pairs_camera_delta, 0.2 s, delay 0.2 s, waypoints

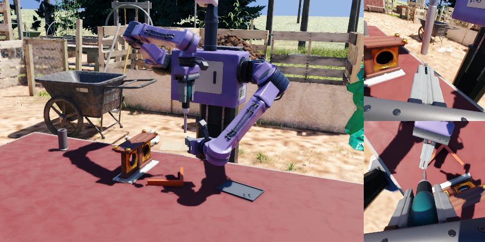R 16 -86 1352, -2 96 27, -60 20 -77, 35. L 27 78 1385, -46 -12 88, 89 -10 45, 2. Base. Camera 593, 2 -96 -27

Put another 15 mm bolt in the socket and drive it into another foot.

R: position x=+0 y=-1 z=+0 rotation rx=+0.0 ry=+0.0 rz=+0.1 grip=-10 | L: position x=-5 y=-2 z=+1 rotation rx=+2.2 ry=-4.4 rz=-0.6 grip=+2 | base forward=+0 left=+0 turn_left=+0.0
